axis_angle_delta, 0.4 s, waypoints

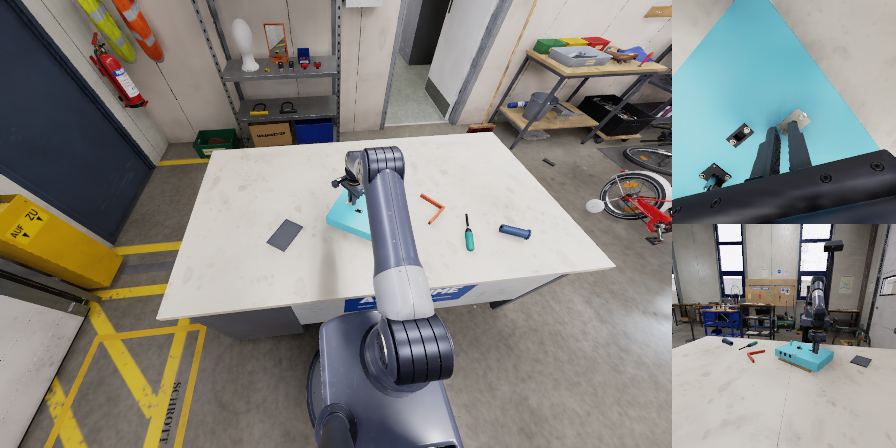R 684 2 82, -1 0 -100, 83 56 -1, 12. Base. Head -6 54. Camera 15 146 842, 58 -6 -81, -10 -99 0

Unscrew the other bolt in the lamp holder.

position: 0.0 0.0 0.0; rotation: -0.01 0.00 -1.00 40.7
